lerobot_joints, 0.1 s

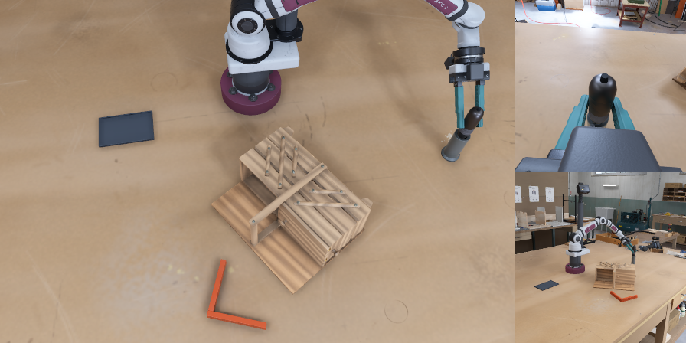R joints -81 59 68 -86 79 97, 278 495 140, 82 -5 -57, -7 -100 0, 33. Camera 879 -82 1090, -49 5 -87, 13 99 -1
{"j1.pos": -81.4, "j2.pos": 58.7, "j3.pos": 67.6, "j4.pos": -85.8, "j5.pos": 78.7, "j6.pos": 96.7, "grip.pos": 41}

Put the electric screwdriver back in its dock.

{"j1.pos": -81.2, "j2.pos": 59.1, "j3.pos": 66.8, "j4.pos": -85.1, "j5.pos": 79.0, "j6.pos": 96.2, "grip.pos": 83}
